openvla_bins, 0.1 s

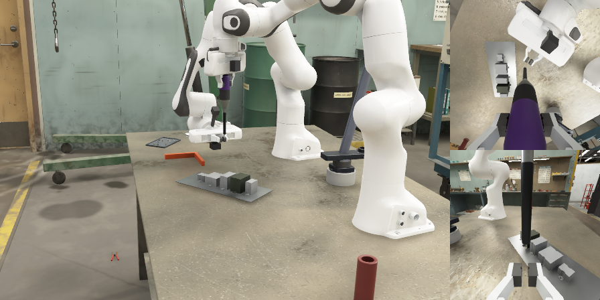R -11 -39 1812, 40 26 -88, -92 9 -38, 7. L 1 -232 1733, -1 96 26, 58 -21 79, 37. Camera 1346, 1 -96 -27

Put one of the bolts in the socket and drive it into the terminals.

128 128 129 128 128 128 27 128 128 128 128 128 128 0
